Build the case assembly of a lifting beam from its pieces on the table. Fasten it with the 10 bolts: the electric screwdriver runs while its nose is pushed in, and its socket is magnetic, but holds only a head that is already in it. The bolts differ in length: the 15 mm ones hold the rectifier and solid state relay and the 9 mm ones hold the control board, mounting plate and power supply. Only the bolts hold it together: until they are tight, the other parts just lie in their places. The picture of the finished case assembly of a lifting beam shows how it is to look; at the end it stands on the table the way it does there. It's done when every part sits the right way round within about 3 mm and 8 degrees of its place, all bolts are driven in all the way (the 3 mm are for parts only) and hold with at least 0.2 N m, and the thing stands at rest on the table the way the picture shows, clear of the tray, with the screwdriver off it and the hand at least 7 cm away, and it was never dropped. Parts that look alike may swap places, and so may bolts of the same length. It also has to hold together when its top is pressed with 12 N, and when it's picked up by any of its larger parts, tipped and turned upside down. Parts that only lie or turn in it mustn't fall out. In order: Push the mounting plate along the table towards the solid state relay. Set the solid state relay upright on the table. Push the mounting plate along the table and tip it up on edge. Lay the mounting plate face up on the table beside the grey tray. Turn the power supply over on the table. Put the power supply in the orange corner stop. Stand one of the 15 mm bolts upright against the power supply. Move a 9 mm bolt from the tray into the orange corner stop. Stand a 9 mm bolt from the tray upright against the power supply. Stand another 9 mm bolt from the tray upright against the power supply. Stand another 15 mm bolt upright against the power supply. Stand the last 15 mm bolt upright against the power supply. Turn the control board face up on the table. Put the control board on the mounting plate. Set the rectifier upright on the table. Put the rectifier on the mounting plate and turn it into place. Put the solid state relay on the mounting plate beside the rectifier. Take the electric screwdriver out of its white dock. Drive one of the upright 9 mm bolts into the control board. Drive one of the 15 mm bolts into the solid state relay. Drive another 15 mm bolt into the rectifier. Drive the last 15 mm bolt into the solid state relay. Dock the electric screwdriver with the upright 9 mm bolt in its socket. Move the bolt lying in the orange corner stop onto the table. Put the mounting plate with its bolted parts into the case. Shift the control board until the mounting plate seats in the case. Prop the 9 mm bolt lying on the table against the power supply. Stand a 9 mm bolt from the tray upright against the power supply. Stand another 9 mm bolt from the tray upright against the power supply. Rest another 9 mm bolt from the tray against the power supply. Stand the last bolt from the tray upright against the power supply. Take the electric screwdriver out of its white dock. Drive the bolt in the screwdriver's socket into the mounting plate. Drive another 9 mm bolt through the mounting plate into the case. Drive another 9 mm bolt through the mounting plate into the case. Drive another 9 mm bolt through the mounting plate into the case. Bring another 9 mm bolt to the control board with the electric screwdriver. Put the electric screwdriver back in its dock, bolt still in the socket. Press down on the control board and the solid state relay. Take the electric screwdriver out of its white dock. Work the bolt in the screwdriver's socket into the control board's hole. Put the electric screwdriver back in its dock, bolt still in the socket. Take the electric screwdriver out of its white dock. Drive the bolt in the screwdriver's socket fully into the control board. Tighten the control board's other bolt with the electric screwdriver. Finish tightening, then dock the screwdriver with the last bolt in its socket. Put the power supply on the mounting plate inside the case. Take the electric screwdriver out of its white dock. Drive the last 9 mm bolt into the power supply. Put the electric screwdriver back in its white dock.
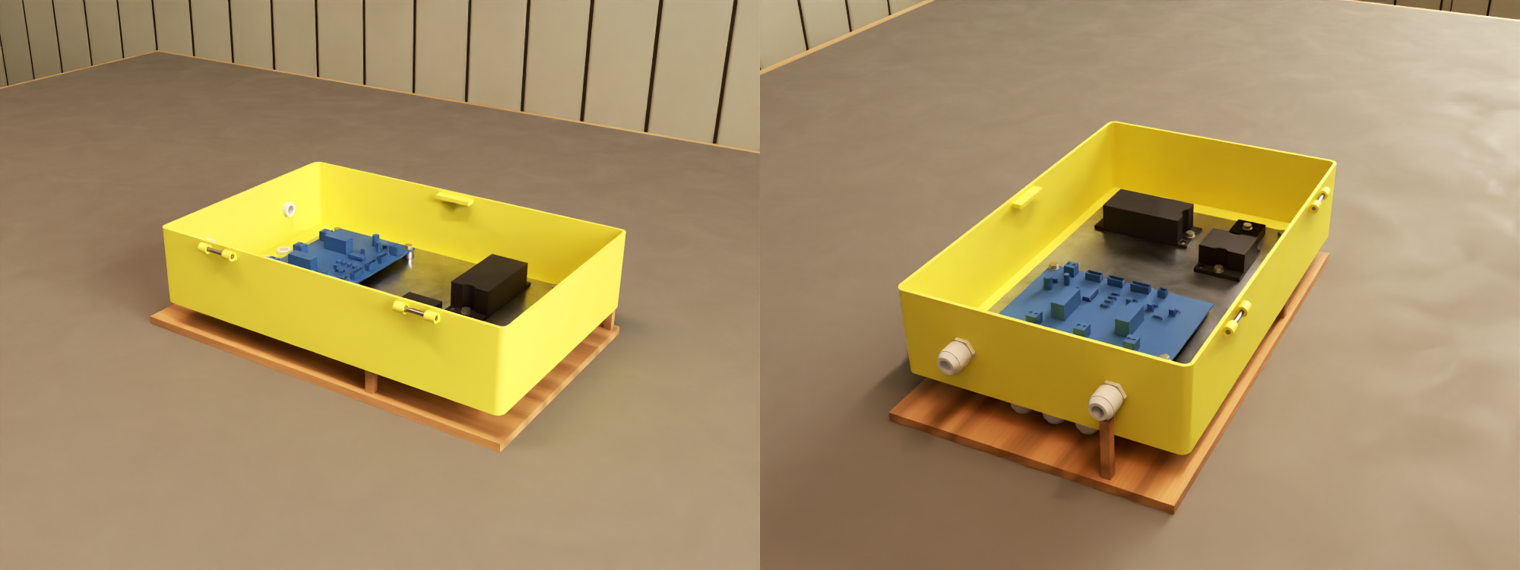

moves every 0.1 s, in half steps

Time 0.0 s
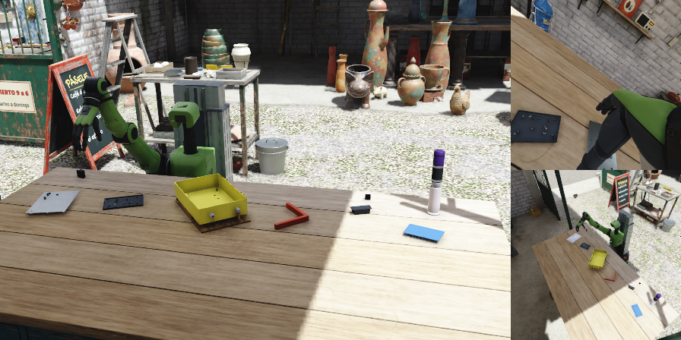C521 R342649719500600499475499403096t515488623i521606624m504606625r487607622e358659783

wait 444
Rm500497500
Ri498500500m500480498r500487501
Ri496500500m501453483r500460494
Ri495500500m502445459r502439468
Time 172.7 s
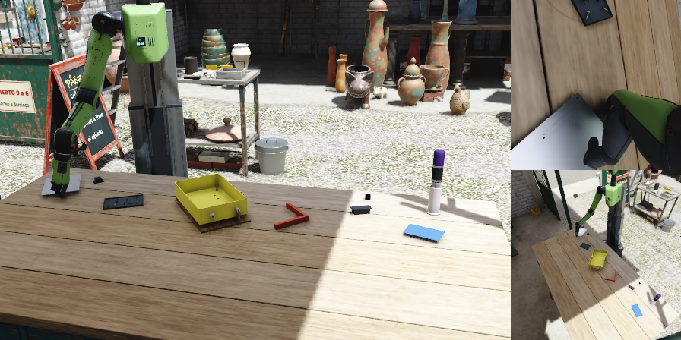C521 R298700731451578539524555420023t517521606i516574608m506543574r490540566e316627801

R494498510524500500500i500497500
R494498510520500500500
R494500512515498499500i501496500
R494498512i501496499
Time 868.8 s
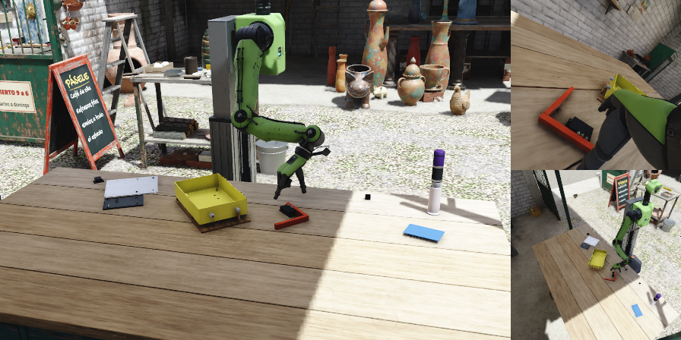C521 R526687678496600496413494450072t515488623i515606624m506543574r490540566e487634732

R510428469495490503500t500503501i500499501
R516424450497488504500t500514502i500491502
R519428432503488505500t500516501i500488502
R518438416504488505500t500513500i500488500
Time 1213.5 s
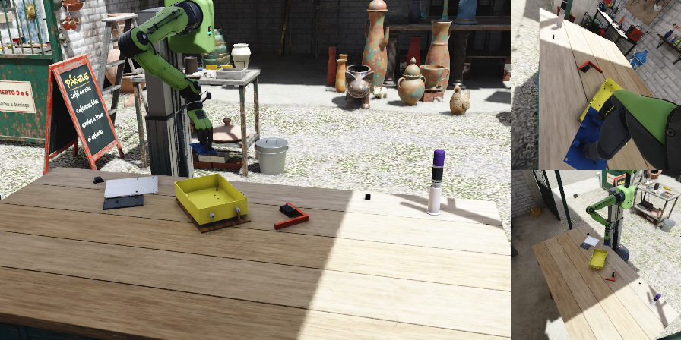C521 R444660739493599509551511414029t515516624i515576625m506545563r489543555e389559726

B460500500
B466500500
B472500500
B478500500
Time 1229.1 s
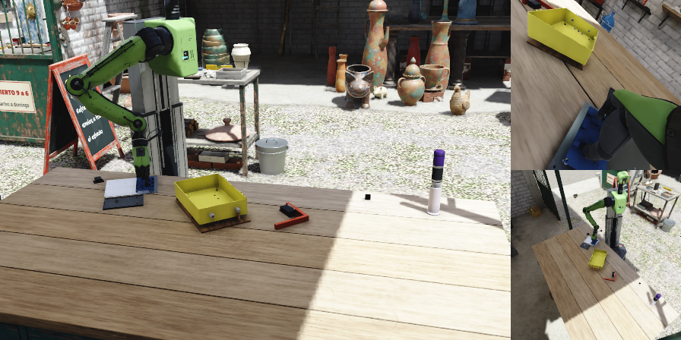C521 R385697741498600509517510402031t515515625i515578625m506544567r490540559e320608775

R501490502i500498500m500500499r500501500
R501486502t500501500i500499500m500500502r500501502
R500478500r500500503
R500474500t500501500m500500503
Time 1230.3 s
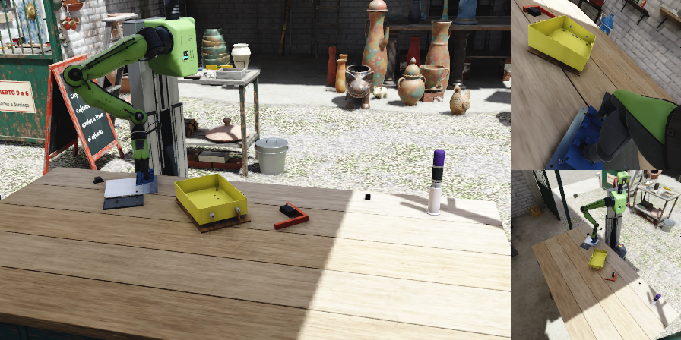C521 R385690741498600509517509402033t515514624i515579625m506544572r490540564e321596763

Ri500499500
hold
hold
hold
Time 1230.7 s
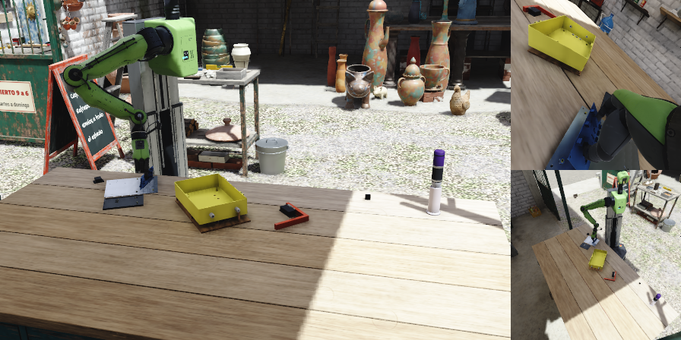C521 R385690741498600509517509402033t515514624i515579625m506544572r490540564e321596763

hold
hold
hold
hold
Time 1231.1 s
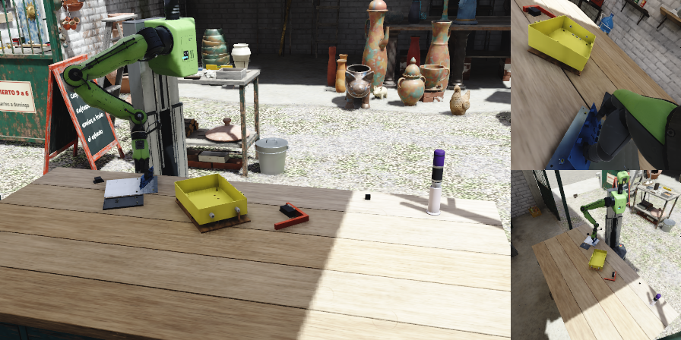C521 R385690741498600509517509402033t515514624i515579625m506544572r490540564e321596763

Rm500500501
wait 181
Rt500502500i500498500r500500501
Rt501506500i501494500m500500499r500501500
Rt501511499i501489499m500500497r500500497
Rt501513498i501487498r500500497
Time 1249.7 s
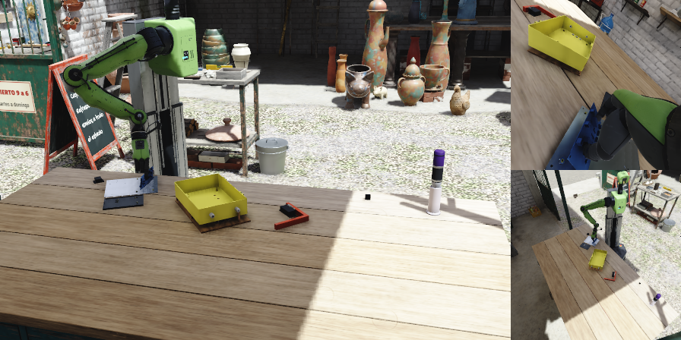C521 R385690741498600509517509402031t515515624i515578626m506544572r490541564e321596763

Rm500500497r500500497
Rt500514498i501486498m500500497r500500497
Rt501514498m500500497
Rm500500497r500501497
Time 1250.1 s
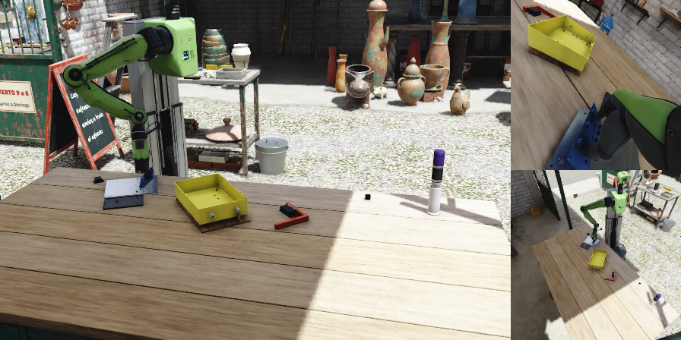C521 R385690741498600509517509402030t515516624i515577625m506544568r490541560e321596763

Rm500500497r500501497
Rm500500497
Rm500500497r500501498
Rm500501498
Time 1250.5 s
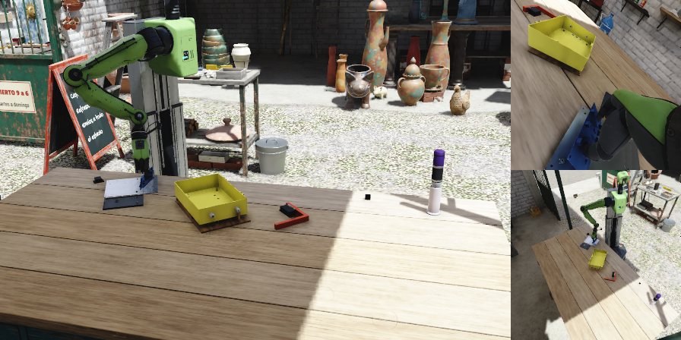C521 R385690741498600509517509402030t516516624i514577625m506544564r490542556e321596763

Rr500501499
Rt500514498m500501499
hold
hold
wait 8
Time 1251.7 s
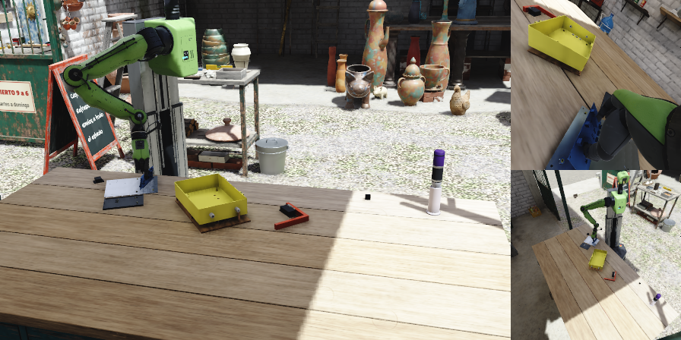C521 R385690741498600509517509402031t515516624i514577625m506545563r490543556e321596763

R497498499
R492494497
R487494495503500501500
R486498493504500503500
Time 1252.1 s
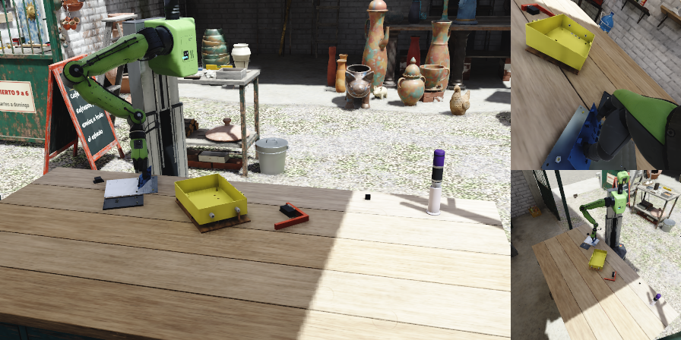C521 R383689741497599510517511402031t515516624i514577625m506545563r490543556e323591758

R486500493
R487502495502502504500
R490504498
R496506502500500500500
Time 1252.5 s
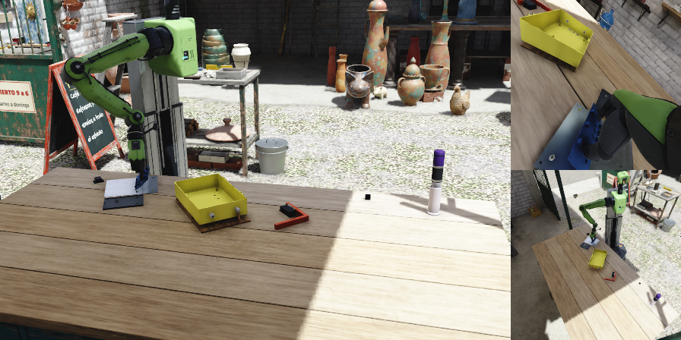C521 R381689740496599511516512402031t515516624i514577625m506545563r490543556e325587754

R501506502
R501504502
R501504502
R504504500499500498500
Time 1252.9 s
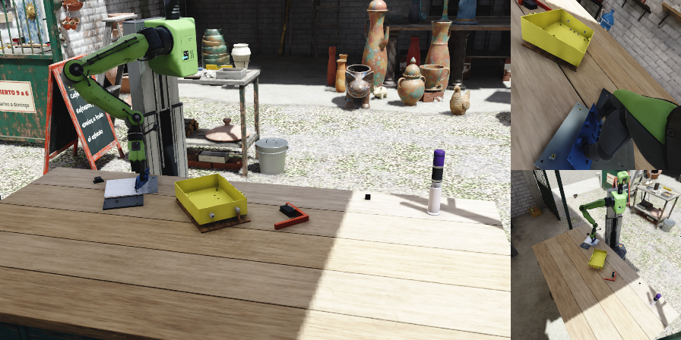C521 R381691740496599511517512402031t515516624i514577625m506545563r490543556e323590758

R507506501
R507506501499500498500
R507506501499500498500
R508508503
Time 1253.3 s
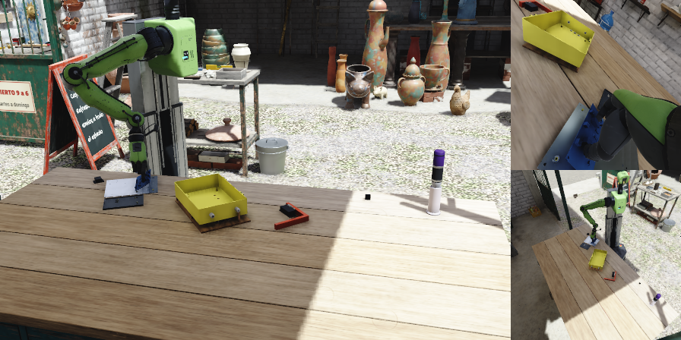C521 R383692740498599510517511402031t515516624i514577625m506545563r490543556e321594762

R508508503
R507508501499500498500
R505506502
R505508502
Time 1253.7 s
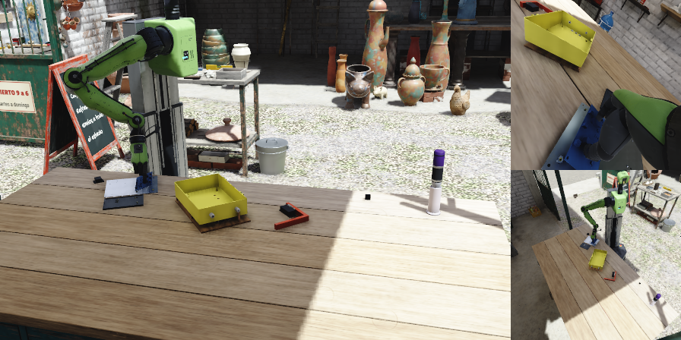C521 R384693741498599510517510402031t515516624i514577625m506545563r490543556e320599767

R505508502
R505508502
R505508502
R505508502
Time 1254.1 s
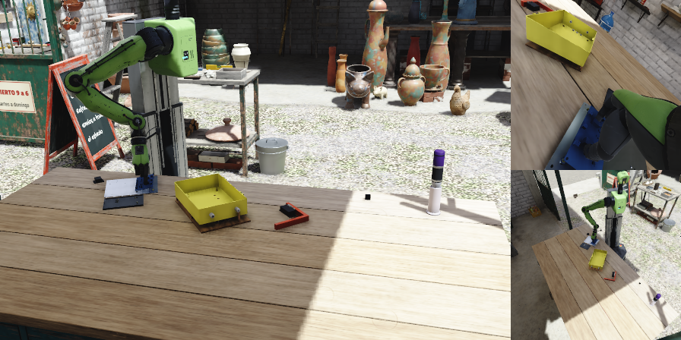C521 R385695741498600510517510402031t515516624i514577625m506545563r490543556e319603771

R504508503
R503510501
hold
R502504499
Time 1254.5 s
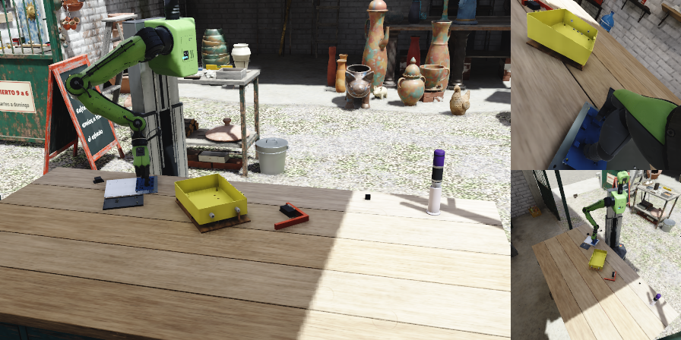C521 R385697741498600510517510402031t515516624i514577625m506545563r490543556e319607774

hold
hold
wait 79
R501500502500498500500
R501500502500496500500
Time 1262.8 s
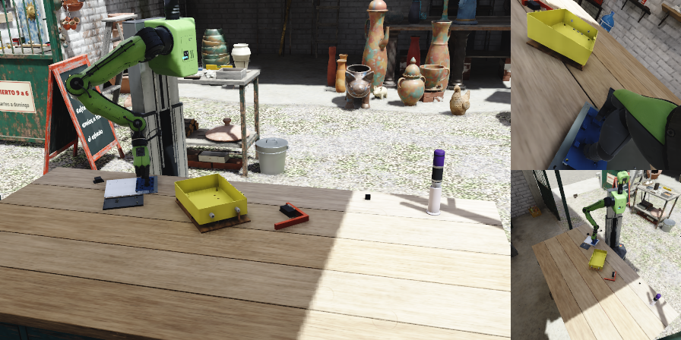C521 R385697741498600510517510402031t515516624i514577625m506545563r490543556e319607774

hold
hold
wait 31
Rt501513498i502488498
Rt500506500i501495500
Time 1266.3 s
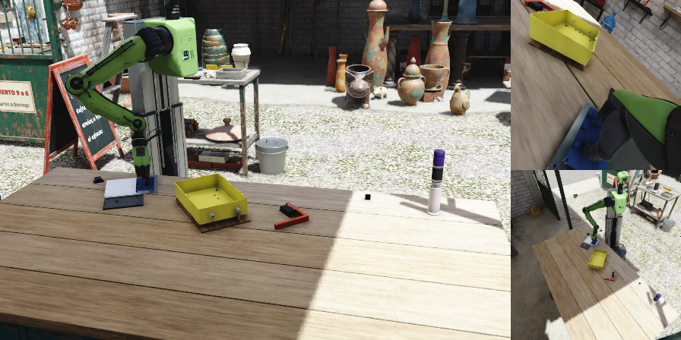C521 R385697741498600510519510402031t515516624i514577625m506545563r490543556e319607774

Rt500499500i500501500
Rt500498500i499502500
Rt500497500i499503500
Rt500496500i500503500
Rt500491500i500510500m500499505r500498504
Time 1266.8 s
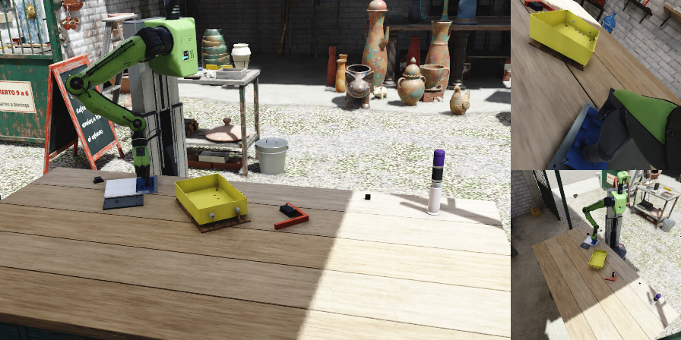C521 R385697741498600510519510402036t515512624i514581626m506545563r490543556e319607774

Ri501509500m500498507r500497506
Ri501506500m500498507r500498508
Rm500500506
Rm500500505r500500504
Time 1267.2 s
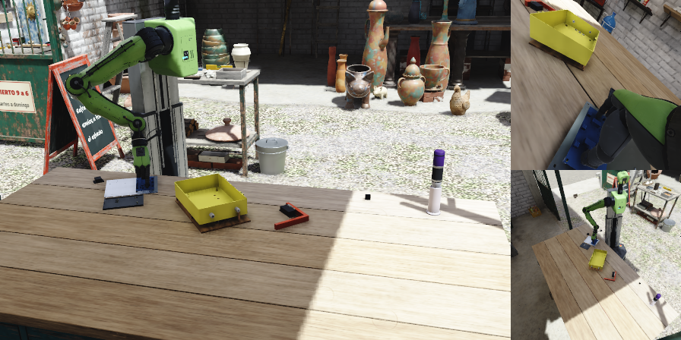C521 R385697741498600510519510402046t515505624i515589626m506543571r490540564e319607774

hold
hold
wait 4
R500498500
R500496500
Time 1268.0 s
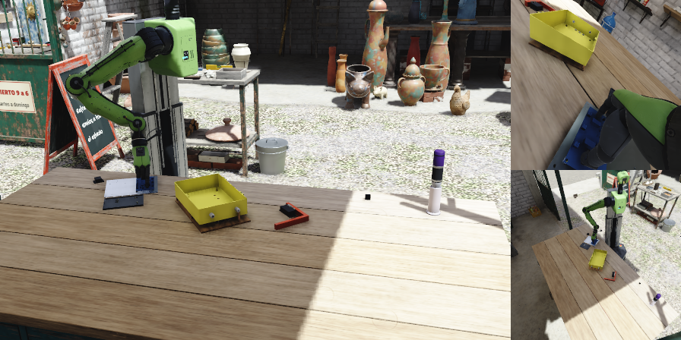C521 R385697741498600510519510402047t515504624i515589626m506543574r490540566e319606774

R500492500
R500488500
R500482500
R498478501
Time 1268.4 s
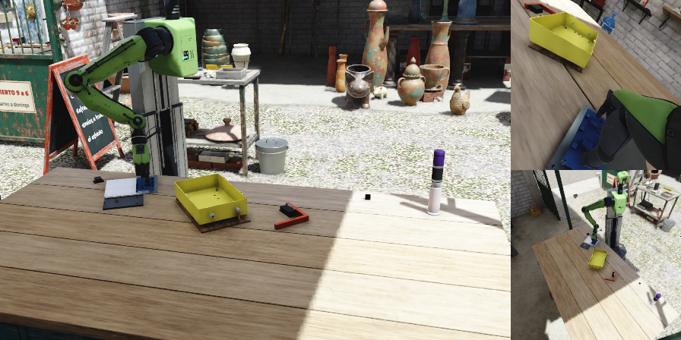C521 R385694741498600509519510402047t515504624i515589626m506543574r490540566e319603770

R498474501
R500472500
R501478502
R501490502501500502500
